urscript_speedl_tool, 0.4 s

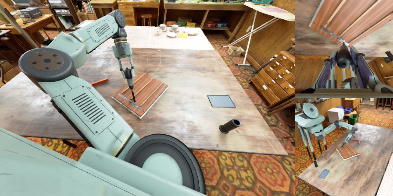R -104 358 426, 17 84 -51, 98 -11 14, 36. Base. Head 19 53. Camera 1298, 0 80 60, 100 0 0

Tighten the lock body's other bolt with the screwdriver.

speedl(in_tool([0.003, -0.001, -0.001, 0.00, 0.00, 0.00]), a=5)
rq_move(255)
set_base([0.000, 0.000, 0.000])
set_head([0.00, 0.00])
